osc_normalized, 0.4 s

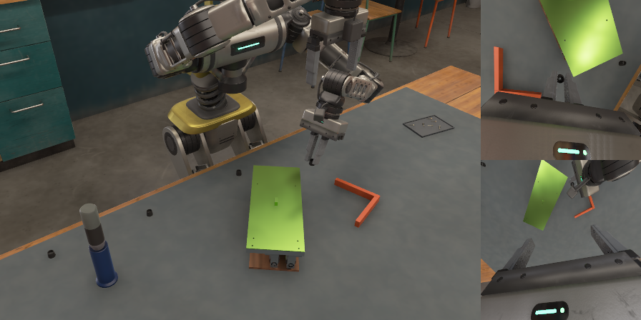R 461 -57 418, 0 0 -100, 0 100 0, 110. L 376 16 116, 7 -35 -93, -98 -19 0, 15. Base. Camera 998 -710 785, -64 50 -59, 61 79 1

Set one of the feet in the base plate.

[0.000, 0.000, 0.000, 0.000, 0.000, 0.000, -1.00, 0.091, -0.392, -0.033, -0.021, 0.001, 0.158, 1.00, 0.000, 0.000, 0.000]
